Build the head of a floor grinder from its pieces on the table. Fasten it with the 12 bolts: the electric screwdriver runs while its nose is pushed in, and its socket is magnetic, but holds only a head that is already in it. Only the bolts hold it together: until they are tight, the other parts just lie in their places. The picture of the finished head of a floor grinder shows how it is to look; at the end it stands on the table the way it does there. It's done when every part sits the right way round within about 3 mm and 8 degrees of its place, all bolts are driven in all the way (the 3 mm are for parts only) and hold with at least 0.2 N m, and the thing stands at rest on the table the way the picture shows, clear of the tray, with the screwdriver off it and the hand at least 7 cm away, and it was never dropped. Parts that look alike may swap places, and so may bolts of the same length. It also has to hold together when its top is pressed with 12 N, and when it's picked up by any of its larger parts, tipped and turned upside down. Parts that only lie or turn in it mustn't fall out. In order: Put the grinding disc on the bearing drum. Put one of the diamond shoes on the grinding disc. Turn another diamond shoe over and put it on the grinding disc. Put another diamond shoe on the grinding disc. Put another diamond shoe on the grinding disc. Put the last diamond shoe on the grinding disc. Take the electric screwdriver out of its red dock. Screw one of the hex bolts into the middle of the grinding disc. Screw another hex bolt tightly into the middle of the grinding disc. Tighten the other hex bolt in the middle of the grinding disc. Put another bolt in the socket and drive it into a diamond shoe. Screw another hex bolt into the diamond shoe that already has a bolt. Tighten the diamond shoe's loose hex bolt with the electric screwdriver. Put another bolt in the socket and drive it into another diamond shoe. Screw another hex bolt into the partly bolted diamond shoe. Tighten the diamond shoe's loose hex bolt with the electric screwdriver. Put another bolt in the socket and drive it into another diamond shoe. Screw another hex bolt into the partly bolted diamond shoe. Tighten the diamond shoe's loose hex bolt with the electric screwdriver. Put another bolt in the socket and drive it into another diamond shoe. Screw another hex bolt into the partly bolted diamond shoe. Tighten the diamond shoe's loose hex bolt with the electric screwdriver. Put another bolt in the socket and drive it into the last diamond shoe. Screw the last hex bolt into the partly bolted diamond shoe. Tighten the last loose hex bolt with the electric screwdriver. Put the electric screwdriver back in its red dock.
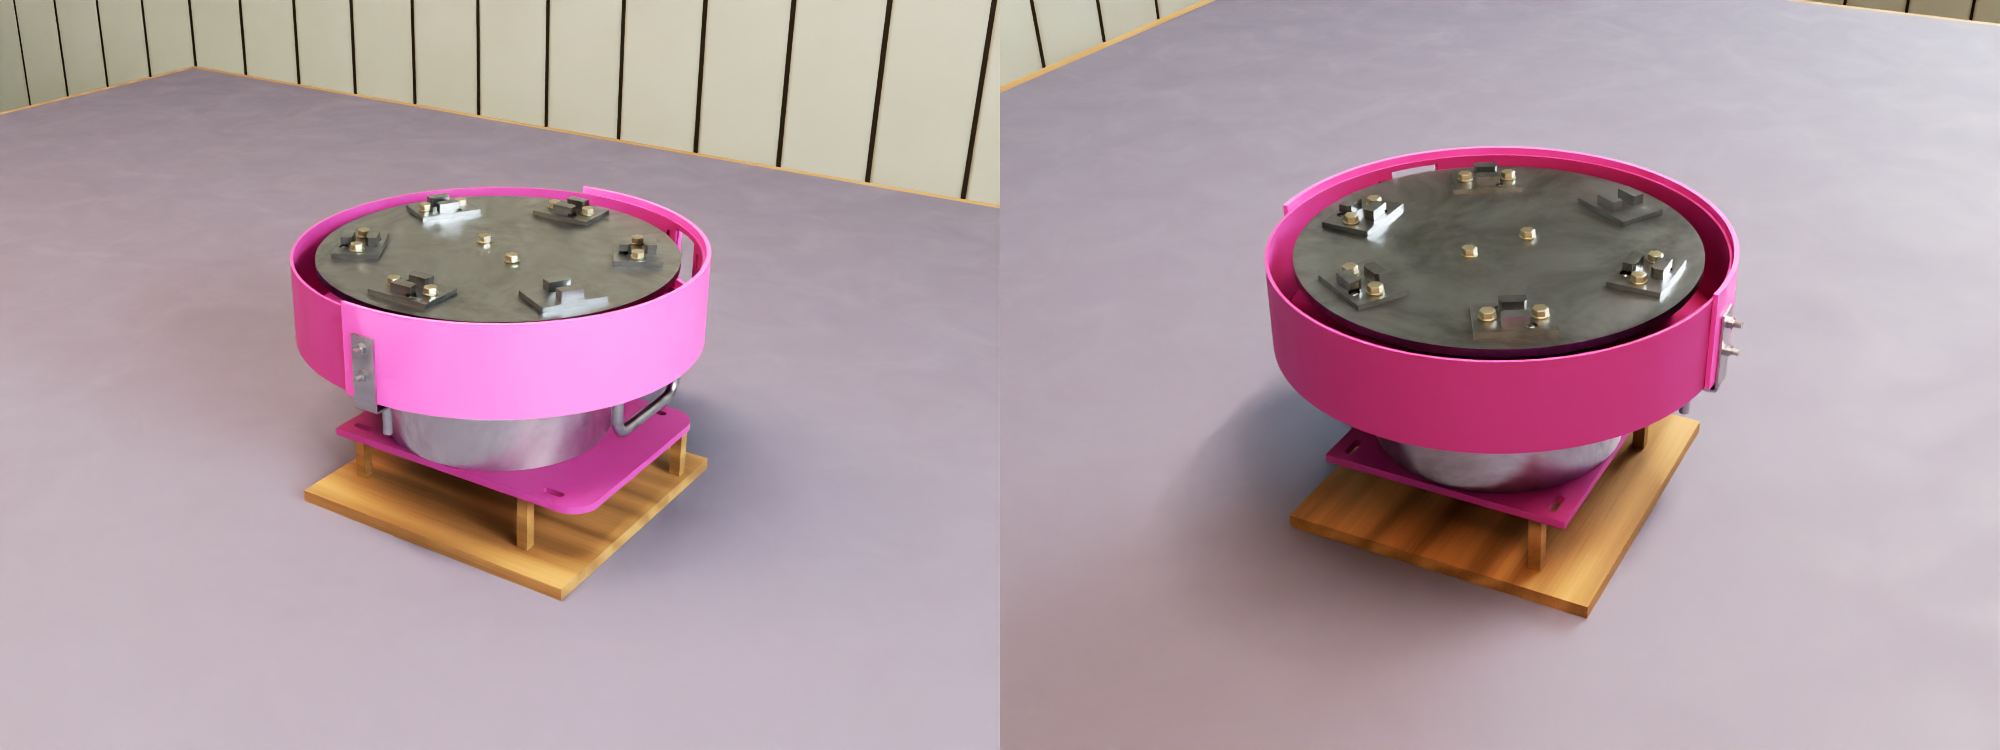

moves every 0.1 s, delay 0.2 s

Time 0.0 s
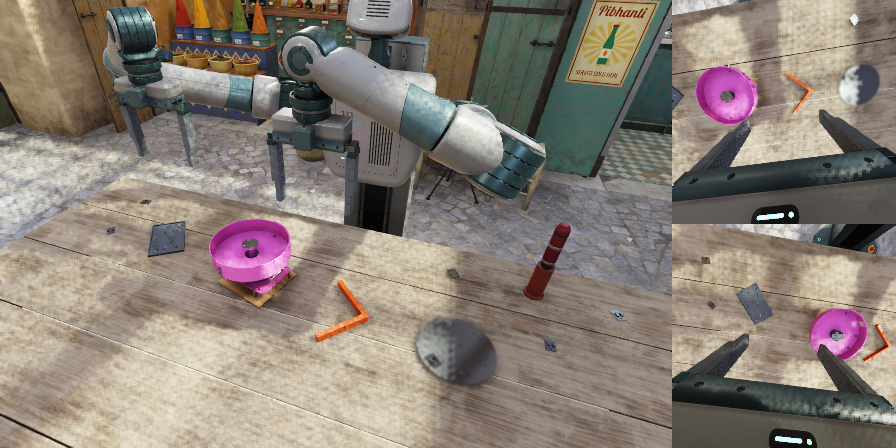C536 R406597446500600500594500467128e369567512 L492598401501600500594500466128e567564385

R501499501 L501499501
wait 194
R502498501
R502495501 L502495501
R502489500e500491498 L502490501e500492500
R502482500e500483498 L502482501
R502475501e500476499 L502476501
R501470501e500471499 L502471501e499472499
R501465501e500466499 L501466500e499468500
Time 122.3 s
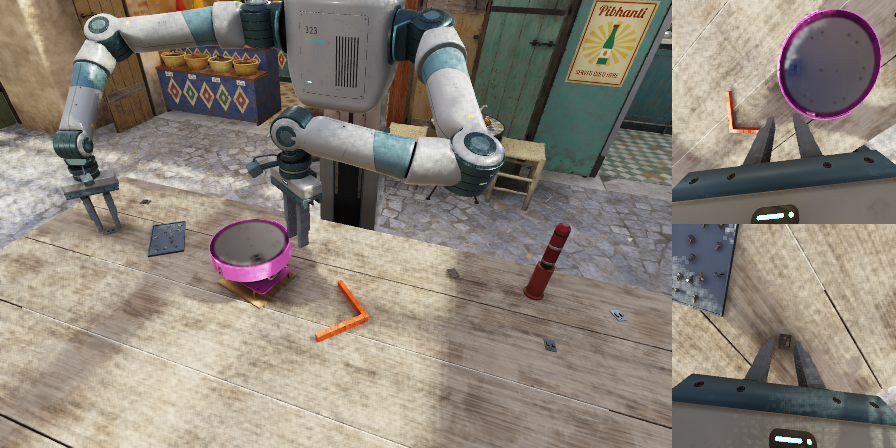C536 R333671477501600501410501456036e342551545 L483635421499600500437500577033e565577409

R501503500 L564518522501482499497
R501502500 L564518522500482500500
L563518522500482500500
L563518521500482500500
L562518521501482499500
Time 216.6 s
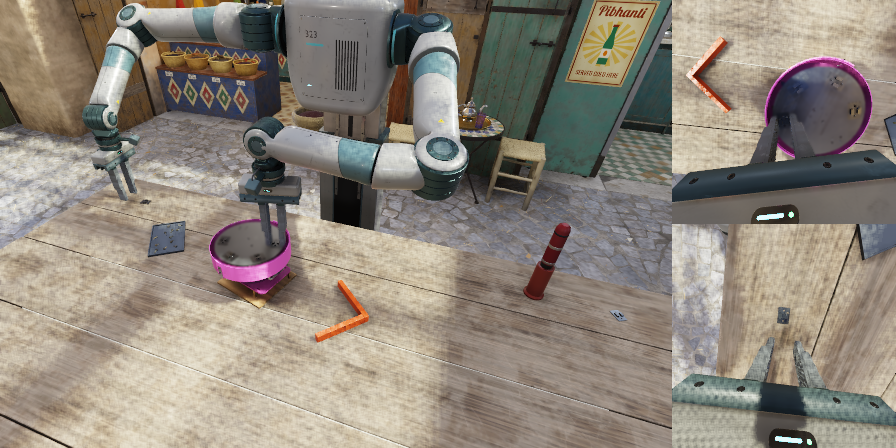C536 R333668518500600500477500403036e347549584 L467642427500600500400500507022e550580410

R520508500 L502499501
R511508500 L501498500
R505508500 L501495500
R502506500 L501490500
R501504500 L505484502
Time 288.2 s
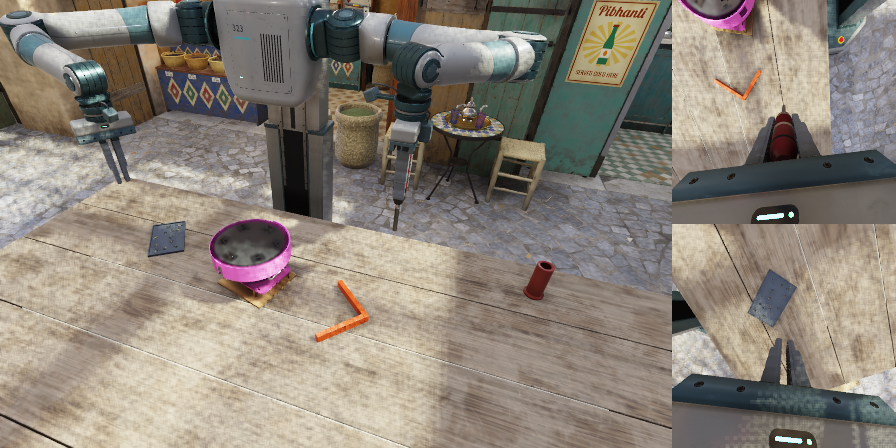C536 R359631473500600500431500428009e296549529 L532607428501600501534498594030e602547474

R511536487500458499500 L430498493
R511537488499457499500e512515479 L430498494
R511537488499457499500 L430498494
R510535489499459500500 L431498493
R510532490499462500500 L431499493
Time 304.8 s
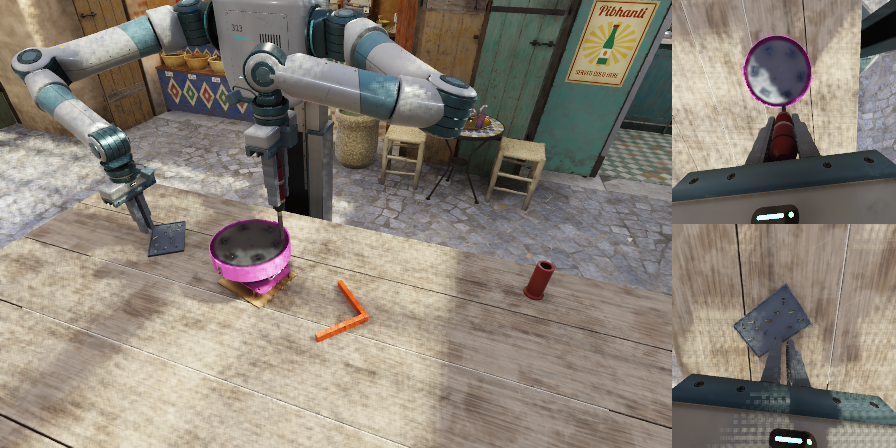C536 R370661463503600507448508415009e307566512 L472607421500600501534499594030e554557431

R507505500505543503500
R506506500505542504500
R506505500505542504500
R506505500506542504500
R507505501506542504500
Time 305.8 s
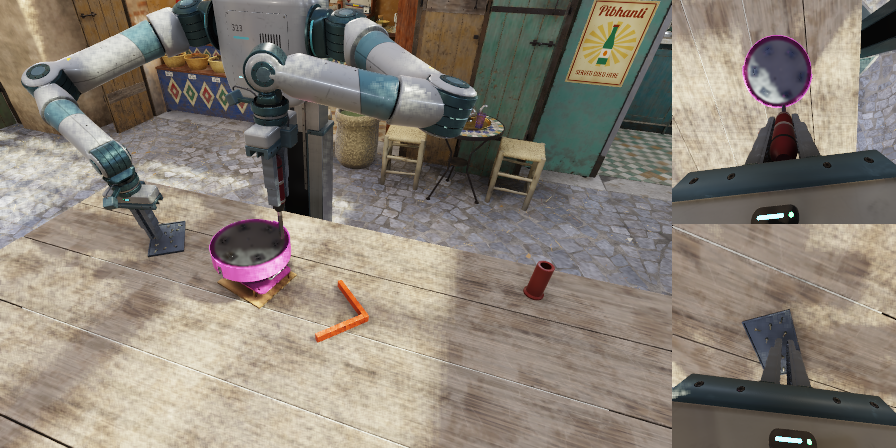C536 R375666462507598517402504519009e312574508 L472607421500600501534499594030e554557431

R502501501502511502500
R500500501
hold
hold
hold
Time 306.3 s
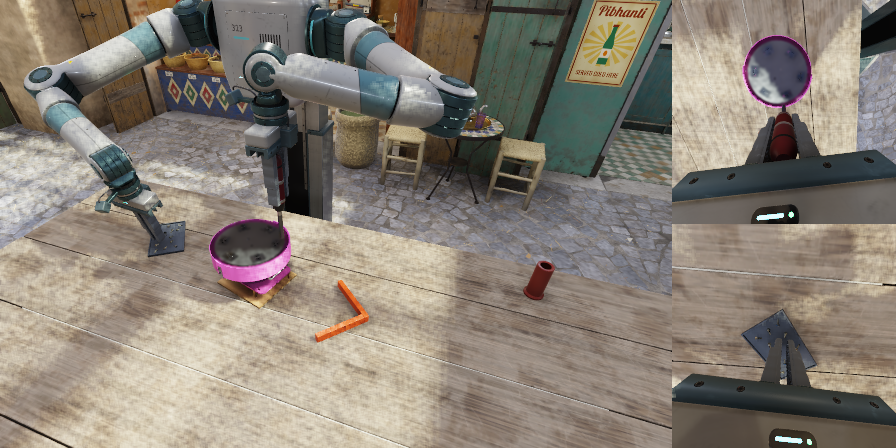C536 R376667462508598519408500540009e314576507 L472607421500600501534499594030e554557431

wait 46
R501501501500501500500
R501503501500503500500
R501506501500504500500
R500507501500504500500
R500507502499503500500
R501506501499503500500
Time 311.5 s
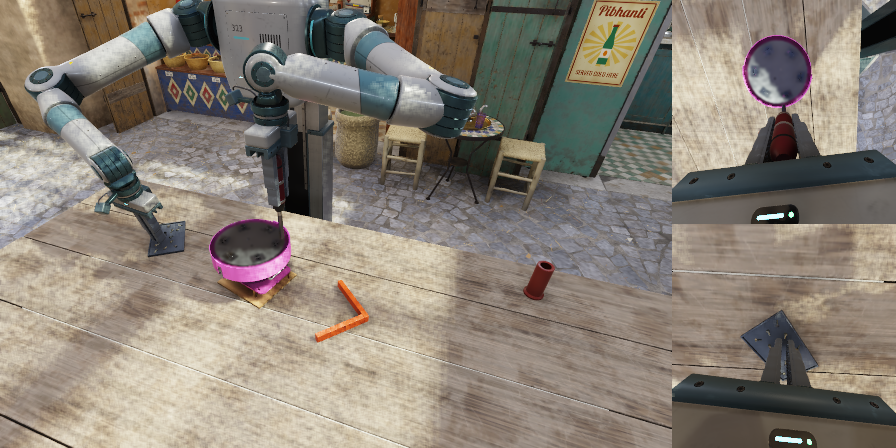C536 R376668462509598519410500543009e314577508 L472607421500600501534499594030e554557431

R501505501
R500504501
R500503501500500500500
R500502501
R500501501
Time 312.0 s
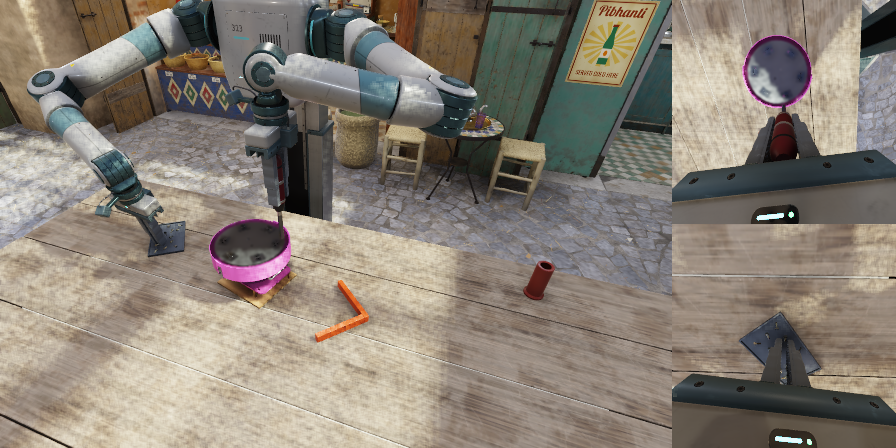C536 R376671462509598518411500546009e314579508 L472607421500600501534499594030e554557431

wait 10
R500500501
R500499501
hold
hold
R500499501500500500497
hold
hold
hold
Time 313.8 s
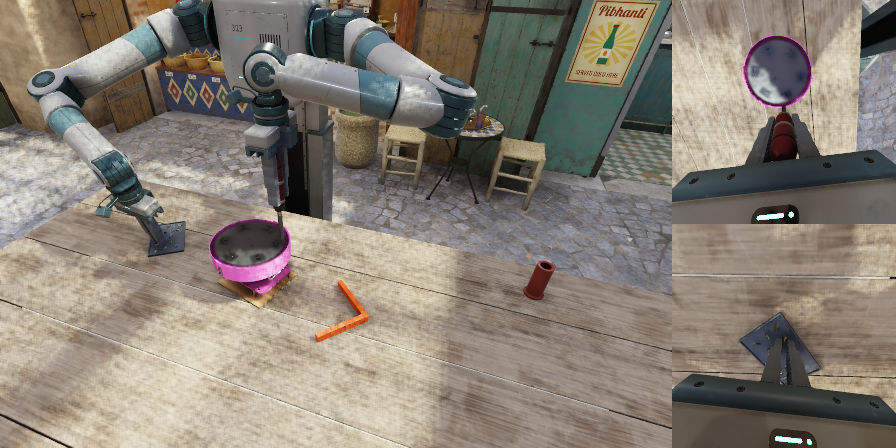C536 R376671462509598518411500545003e314579508 L472607421500600501534499594030e554557431

hold
hold
hold
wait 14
R500497501
R500494501499499499500
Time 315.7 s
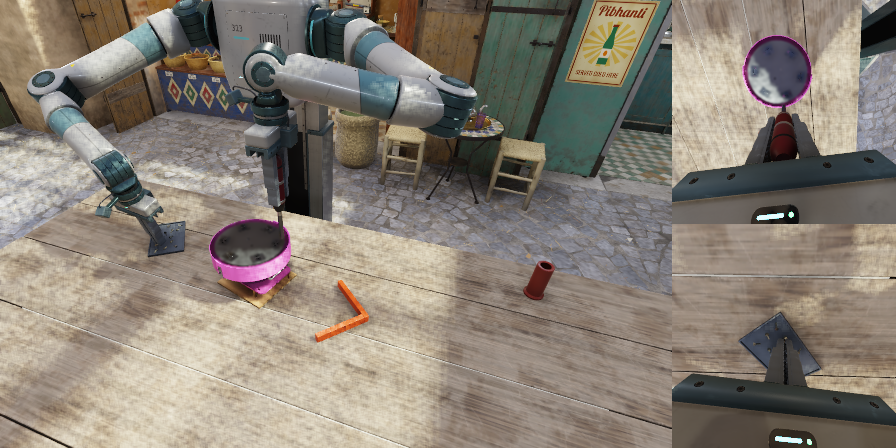C536 R376671462509598519411500545003e314579508 L472607421500600501534499594030e554557431

R501488500498497497500
R503483499497494494500
R506480497494490490500
R510479494490485484500
R514480492486480480500
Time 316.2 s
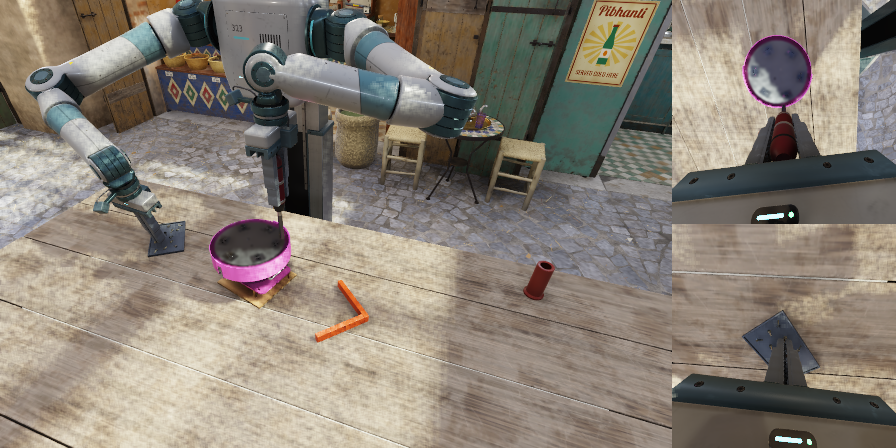C536 R377667462514598516409506540003e312577510 L472607421500600501534499594030e554557431

R517481490483476476500
R519482488479474475500
R519481487476474475500
R520481486474475476500
R519480487472476476500
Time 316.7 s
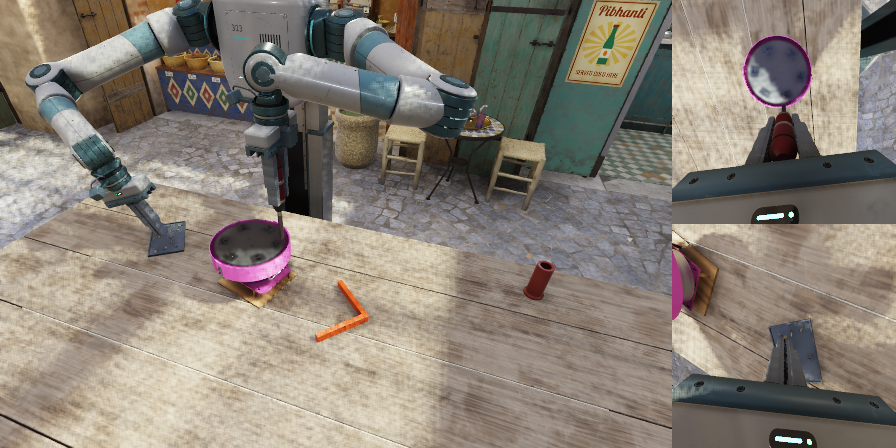C536 R383660458538593503408537508003e307577519 L472607421500600501534499594030e554557431

R519481487470477477500
R519482487469478478500
R518485486467480480500
R518488485465481480500
R518492485464483481500
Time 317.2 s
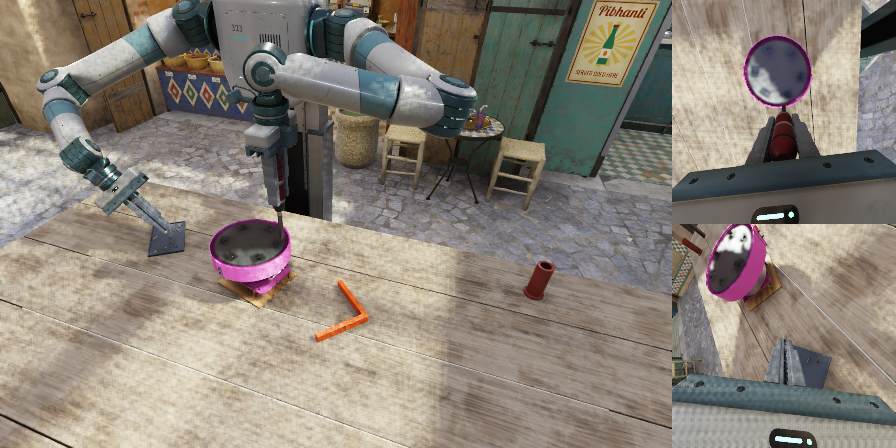C536 R392652451569571486432557455003e304586533 L472607421500600501534499594030e554558431

R518495485462485482500
R518497485461488482500
R517497485460490483500
R516498486462492484500
R516500487464494486500
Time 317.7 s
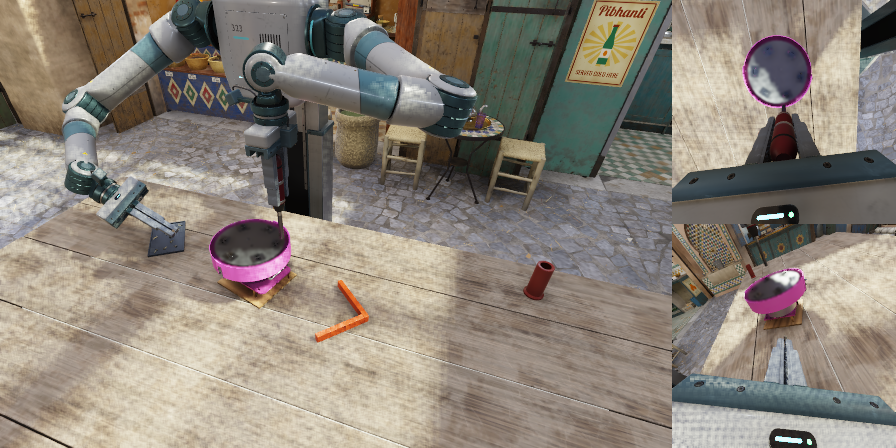C536 R399650444588539473458536417003e312604541 L472607421500600501534499594030e554558431

R517502489470497489500
R517504492476498491500
R516504494483499494500
R513504496489500496500
R509502498
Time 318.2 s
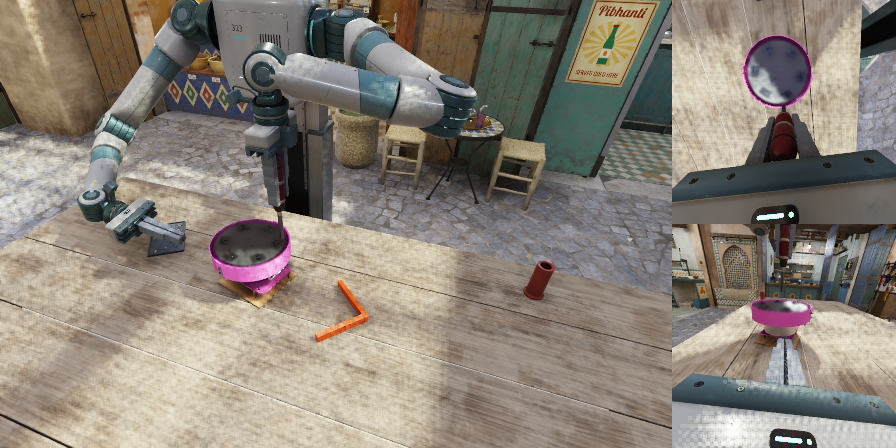C536 R405651440594514468467507406003e324619543 L472607421500600501534499594030e554558431

hold
hold
hold
hold
hold
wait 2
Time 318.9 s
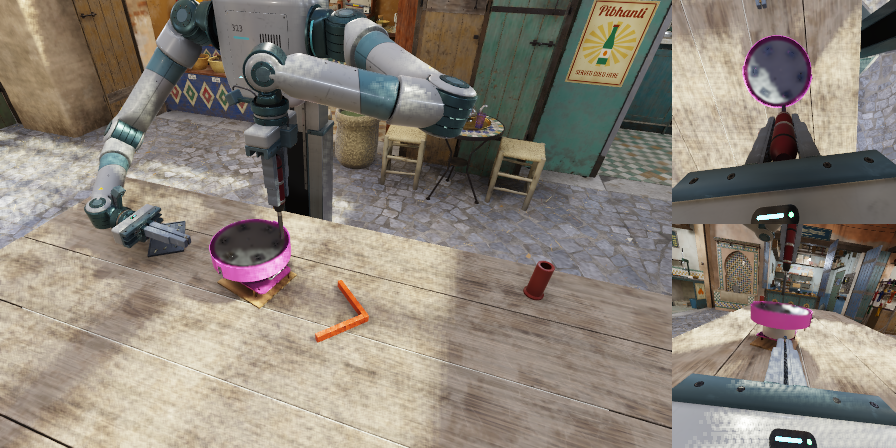C536 R408652439594510467467501406003e329624543 L472607421500600501534499594030e554558431

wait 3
L498498502500499500500e498497499
Re499498496 L494498503500496500500e495494497
L486498505500492500500e488490493
L473499509500486500500e476490488
L460499513500480500500
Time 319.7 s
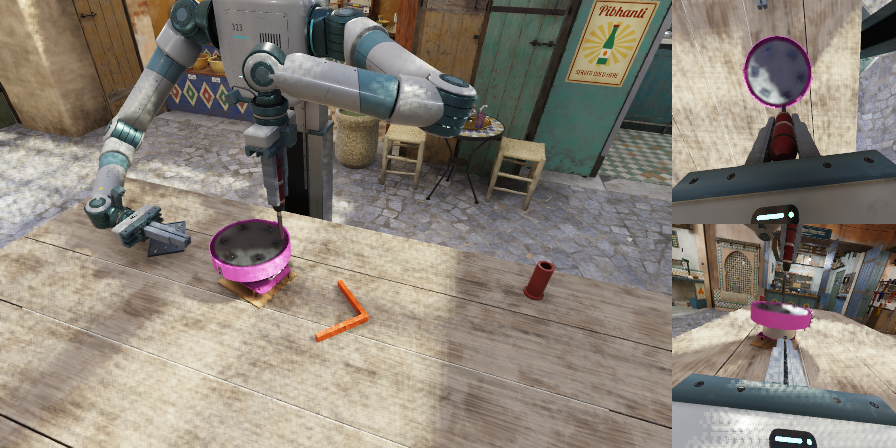C536 R408652439594510467467501406003e329623542 L471607421500600501532499595030e552556430

L448500517500474500500
L442500519499471500500
L439501520499469500500
L438501520500468501500
L438501520500468501500e438497489
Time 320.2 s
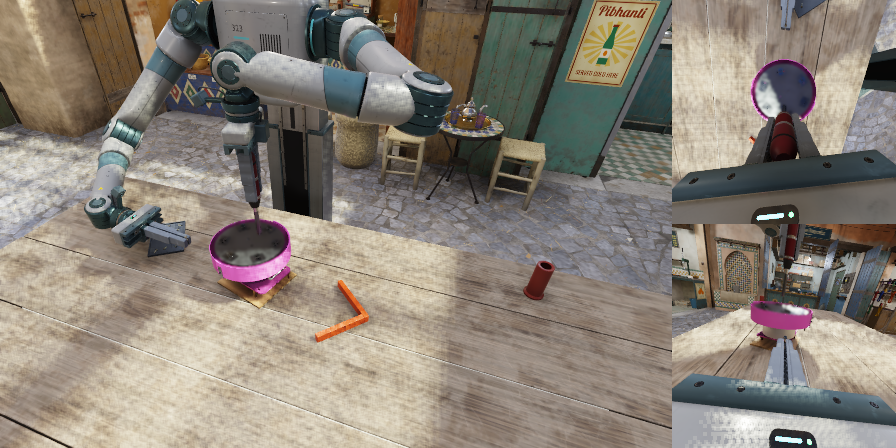C536 R408652439594510467467501406003e329623542 L455608426501600501504498600030e538555424

L439500520500467501500e440486491
L443499519499466501500
L448498517499465501500
L457498514500463501500
R501499500 L465498512500461501500
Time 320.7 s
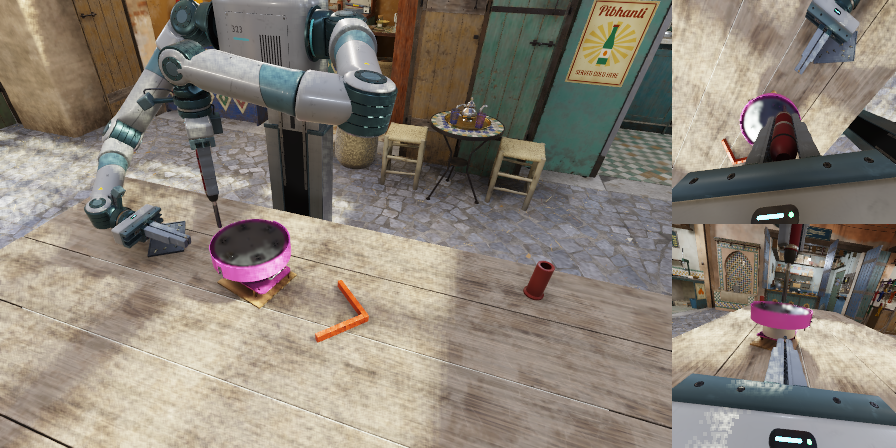C536 R408652439594510467467501406003e328624542 L430609434500600501459499591030e513553420

L472498510500459501500
L476498509500458500500
L479500508500458500500
L480503507500460500500
L484509506499466500500
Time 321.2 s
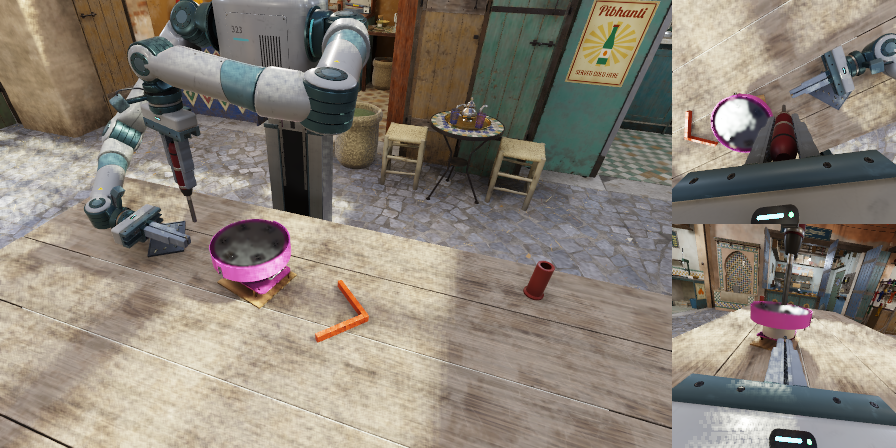C536 R408652439594510467467501406003e328624542 L415608439500600501417499556030e497552421

L488515505499473500500
L494520504500482501500
L498520502500489501500
L501516501
L501510501
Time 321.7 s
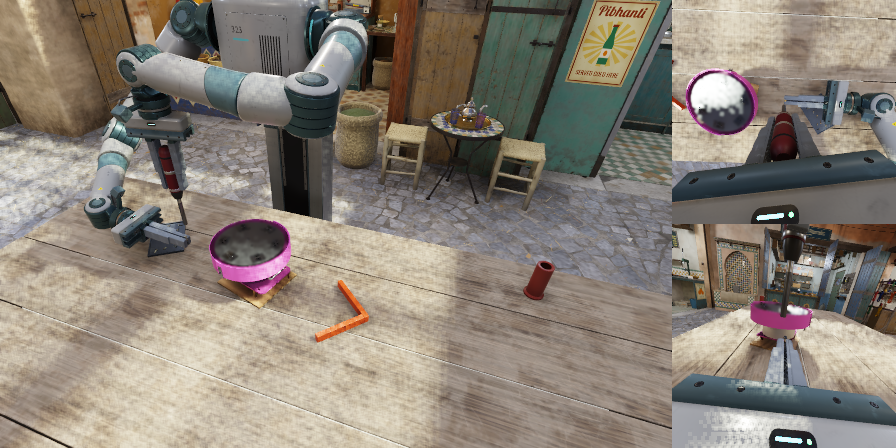C536 R407652439594510467467501406003e328624542 L408613441500600500401500513030e490556422

L501504501
L501501501
hold
hold
L502498501500499500500
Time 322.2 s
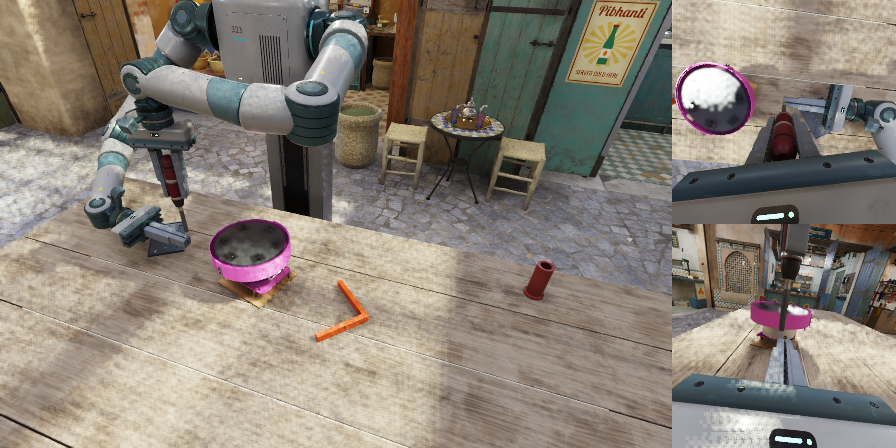C536 R407652439594510467467501406003e328624542 L408618441499600500400499509030e491559423

hold
L501498501
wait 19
L501499499
L500500496
L499502494
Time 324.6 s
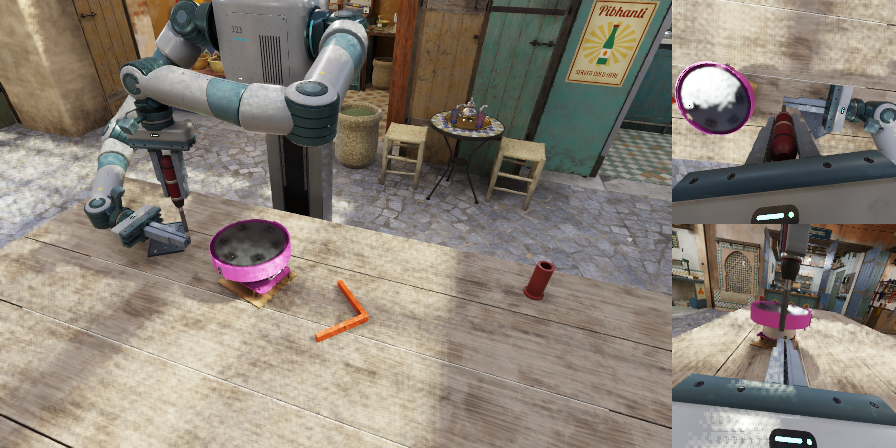C536 R408652439594510467467501406003e328624542 L408618441500600500400500508030e491559423

L499503495
L500503497
L501503499
L501502500
L501502501
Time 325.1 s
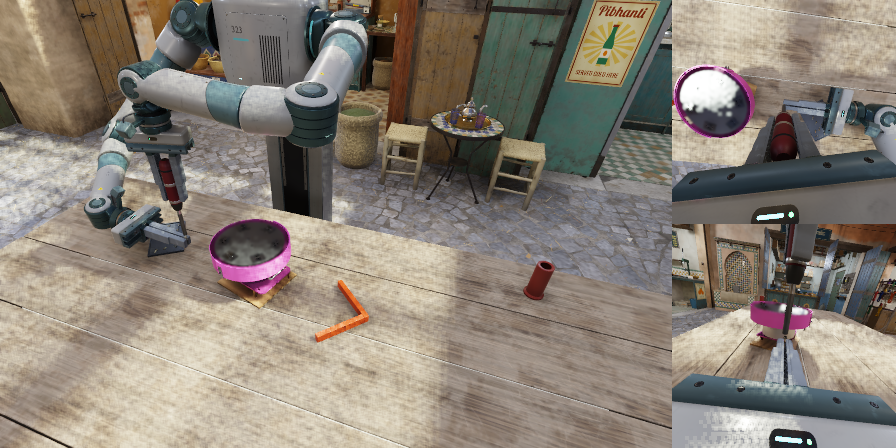C536 R408652439594510467467501406003e328624542 L407619439500600500400500508030e490560423

L501502501500505500500
L501503501500515500500
L502503500500526500500
L502501500500533500500
L502500500500536500500e501494499
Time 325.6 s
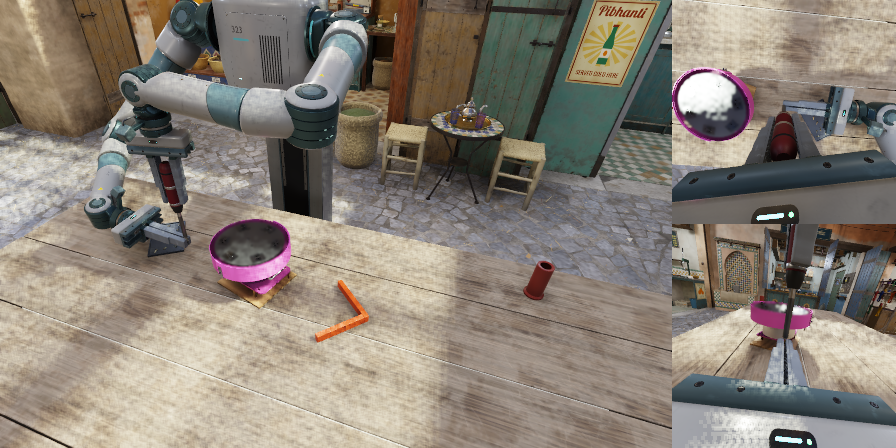C536 R408652439594510467467501406003e328624542 L407621439500600500401499513030e490560423

L502500500499536500500
L502500500499536500500
L502500500500536500500
R501497501 L502500500500537500500
L502500500500537500500
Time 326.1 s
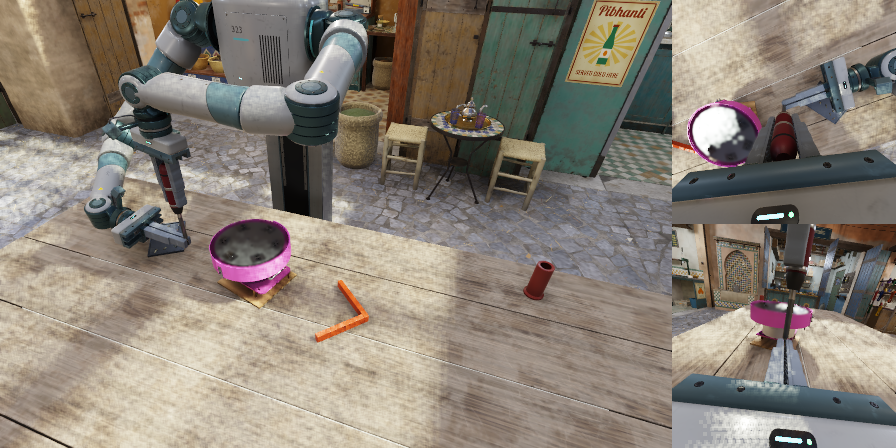C536 R407652439594510467467501406003e328624542 L407622439499600501422499562030e491558422

L502500500499537500500
L501500500499536500500
L501499501500536500500
L501499501500536500500
L501499500500537500500
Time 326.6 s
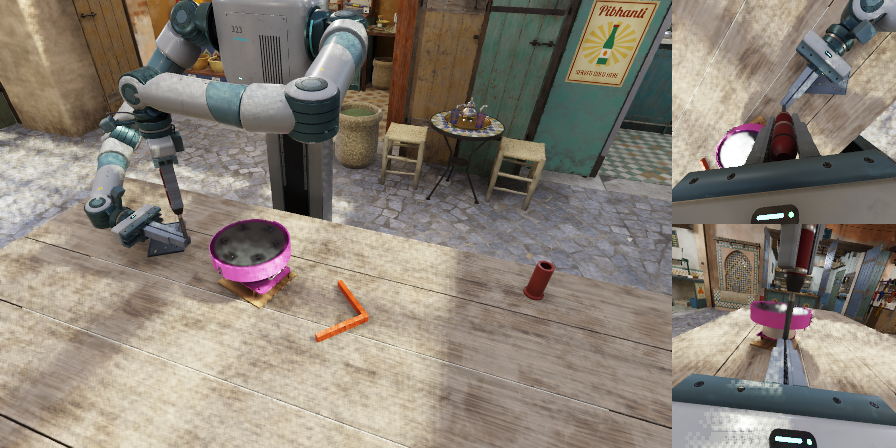C536 R407652439594510467467501406003e328624542 L407622439500600501459499591030e491557422

L501498500500537500500
L501498500500537500500
L500498501500536500500
L500499501500536500500
L500499501500536500500
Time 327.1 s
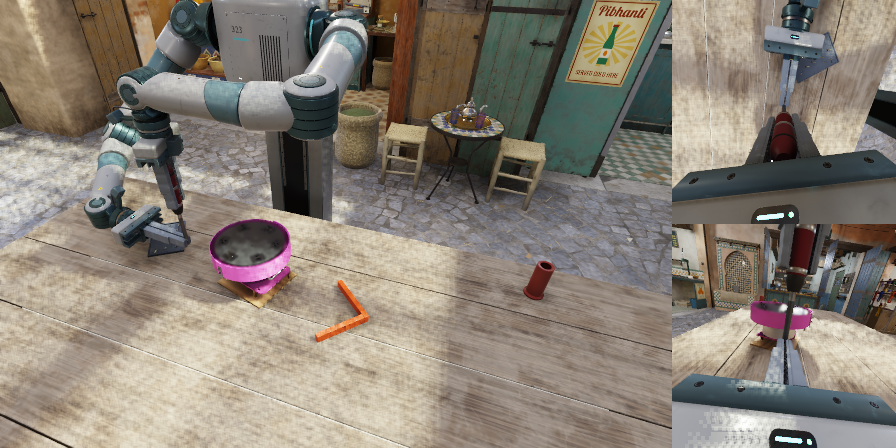C536 R407652439594510467467501406003e328624542 L407622439501600501510499599030e490556422

L501499501500537501500
L501499501500537501500
L501498501500532501500
L501498501500521500500
hold
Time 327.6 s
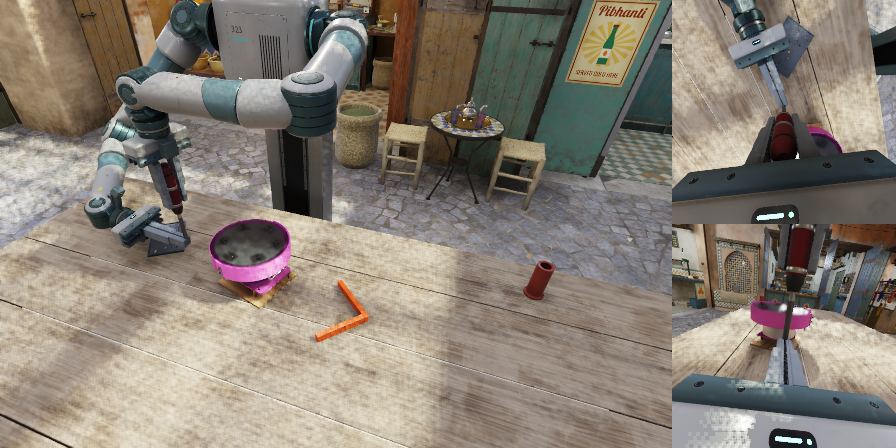C536 R407652439594510467467501406003e328624542 L407622439501600501559499581030e490555422

hold
hold
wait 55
R501499501500500500506
hold
R497500502501500501508 L501496501
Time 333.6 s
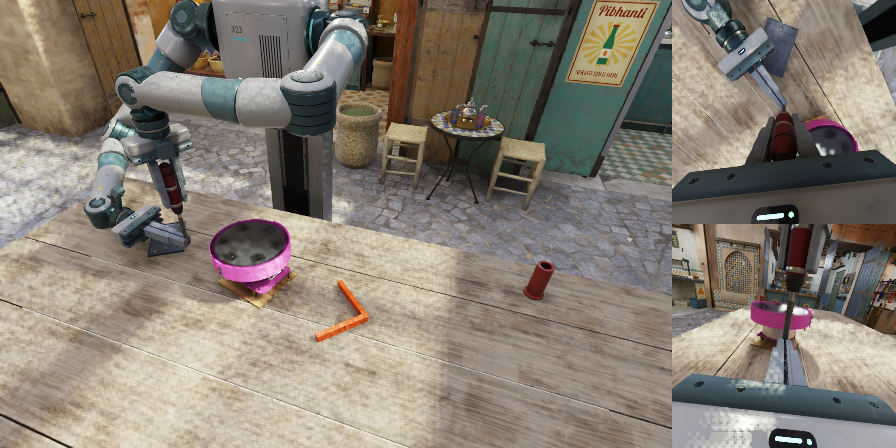C536 R407652439594510467467501406003e328624542 L407622439501600501572499569030e490554422

R491501504504500502500 L502493500
R484502508509500503500 L504487500500497501500
R478504512516501505500 L509481499500491500500
R477505515524502508500 L516475497500483500500
R480505517530504511500 L524471495500474500500
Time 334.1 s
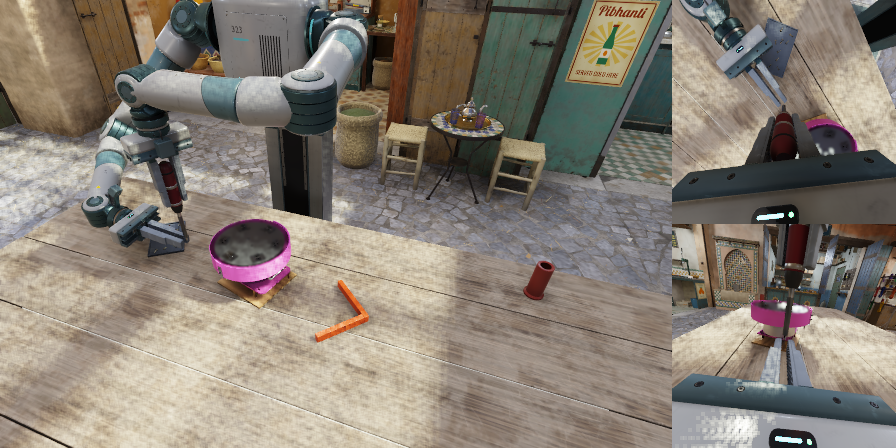C536 R405652440594513467467504406011e326622543 L407620439501600501572499570030e490553422

R486506518535506512504 L532470494500468500500e531482496
R489506519537509514500 L539472493500464500500
R491506519538511515497 L546477493500462500500
R491506520537513515500 L552483493500463500500
R490505520536515516500 L556488493500464500500
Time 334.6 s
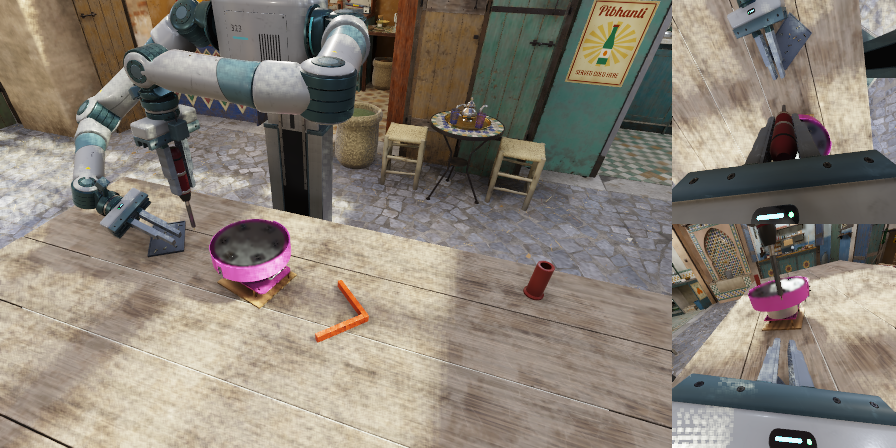C536 R397655446589537472458537417015e313606543 L417610436500600501543499590030e500547420

R490505520536517517500 L559493493501466500500
R490504520535518517497 L557497494501469500500
R489504519534520518509 L552502495500473499500
R488504519532522519500 L540506496500479499500
R488504520530523520500 L526509498500486499500
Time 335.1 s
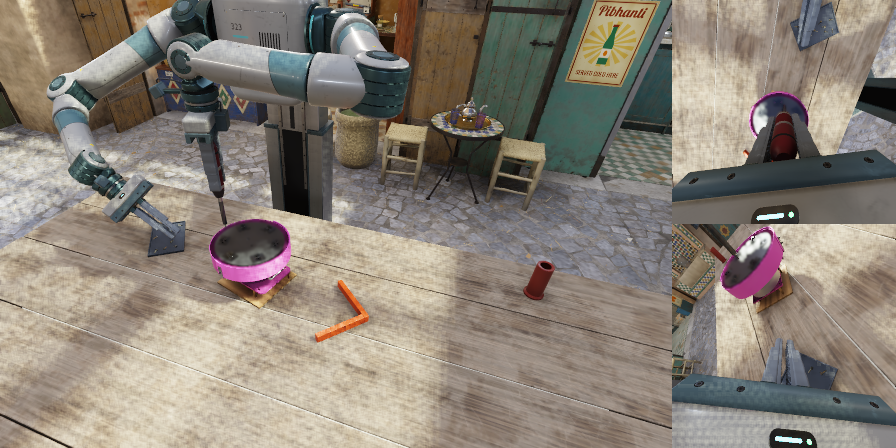C536 R393658455570570484431560460008e303585535 L441606432499600501490499599030e527546421

R488504520529525521497 L514510499500492500500
R488503521527526522500 L506509501
R488503520525526523505 L503506501
R488502520523527524500
R489504519521526523500
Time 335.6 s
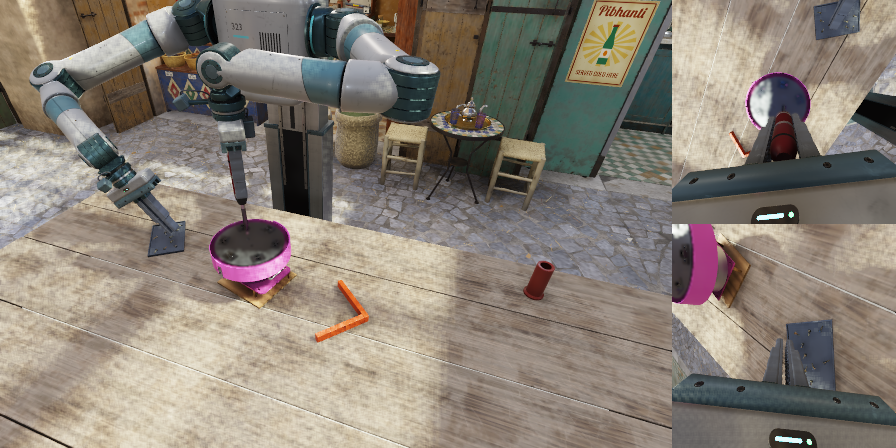C536 R389660462547588497412548505006e303578527 L449609431500600501474499596030e534548423

R489506517518525522500
R492510514514521519500
R494513509510516516500
R496515506507511511500
R498513503504507507500
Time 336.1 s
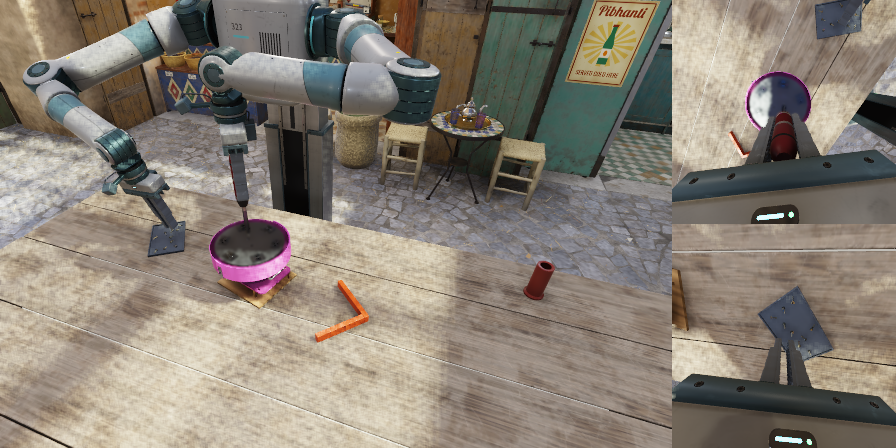C536 R384662470520597512412512547010e308575515 L450610431500600501473499596030e534548423

R499509502
hold
hold
R500500501500500501500
hold
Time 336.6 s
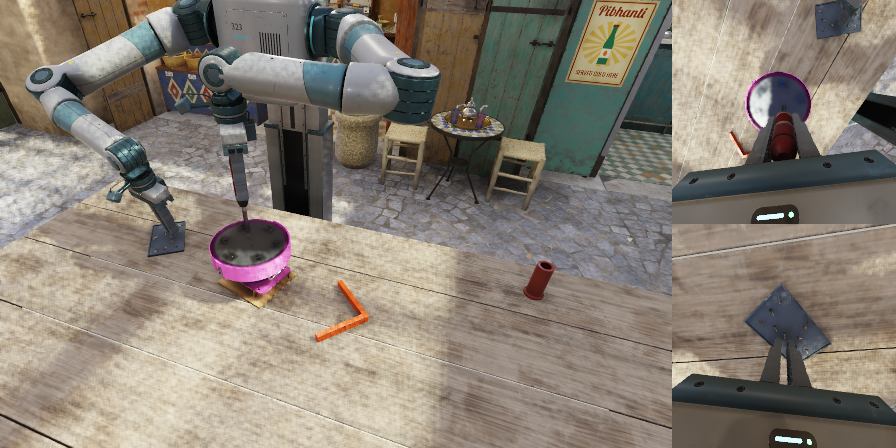C536 R383667471512598517417500556010e312578511 L450610431500600501474499596030e534548423

hold
hold
hold
hold
hold
R501499501
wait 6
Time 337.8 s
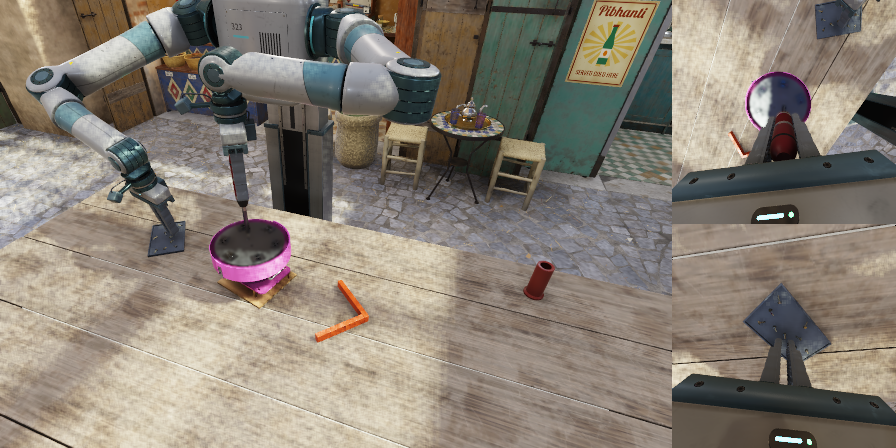C536 R383667471511598517417499556010e312578511 L450610431500600501473499596030e534548423

hold
hold
hold
hold
hold
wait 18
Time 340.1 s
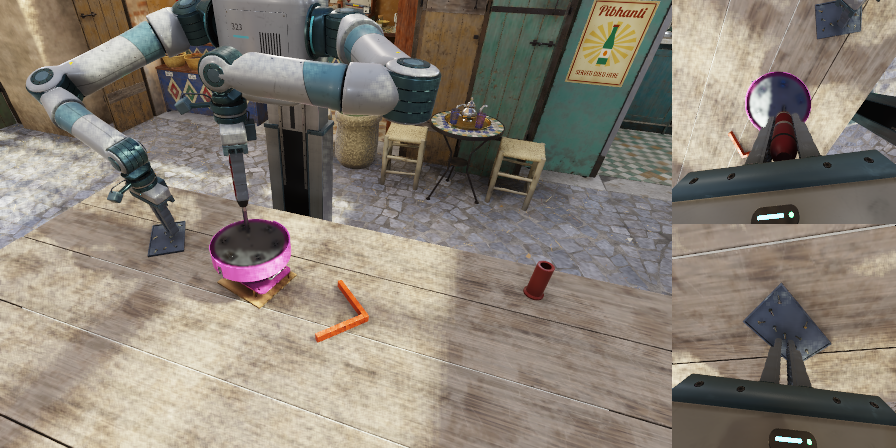C536 R383667471511598517417499556010e312578511 L450610431500600501473499596030e534548423

hold
hold
hold
hold
hold
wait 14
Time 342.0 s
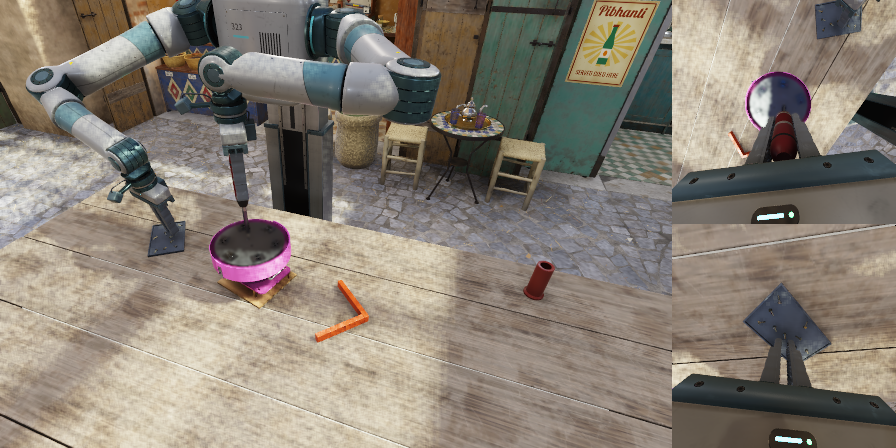C536 R383667471511598517417499556010e312578511 L450610431500600501473499596030e534548423

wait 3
R500500501 L501500501
R500502501 L501502500
R501504502 L501503500
R501506502 L500503501
R501507502 L500502501
R501506501 L500502501
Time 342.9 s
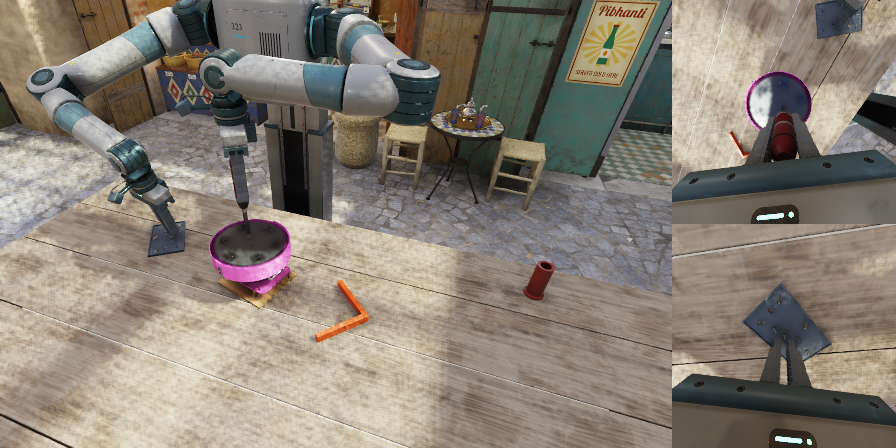C536 R383668471511598517417499556010e312578511 L450611431500600501474499596030e534549423

R501505501 L500502501
R501504501
R500503501 L500501501
R500502501
hold
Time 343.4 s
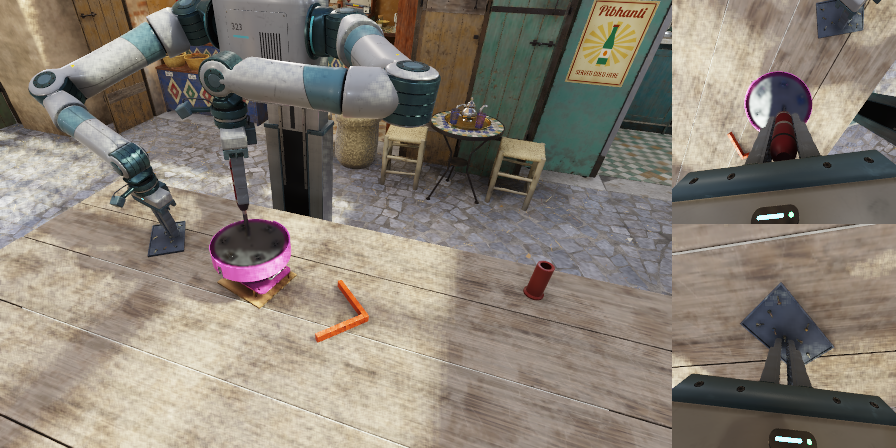C536 R383671471511598517417499556010e313580511 L450613431500600501474499596030e534550423

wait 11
L500499502
hold
R501499501 L499499503e499498499
Re500498497
R501499501500500500497 L499500501
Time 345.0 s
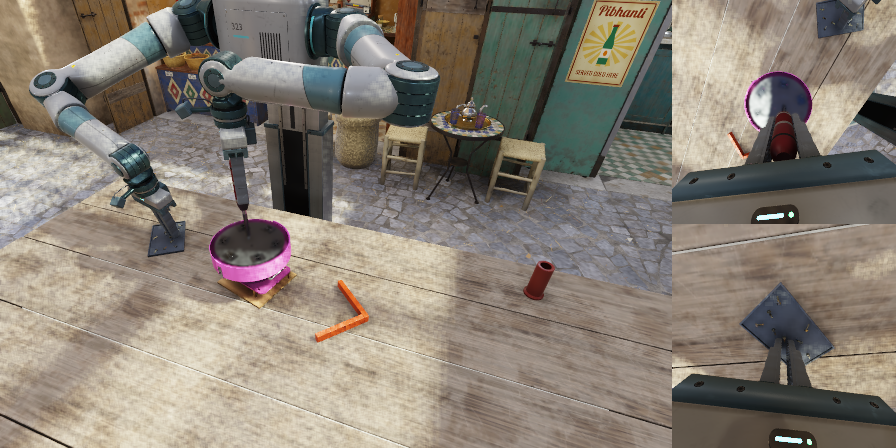C536 R383671471511598517417499556010e313580511 L450613431500600501473499596030e534549423

L500500500
R500499501500500500497 L502500499
R500499501 L503500500
R500499501500500500504 L503500500
L502500502
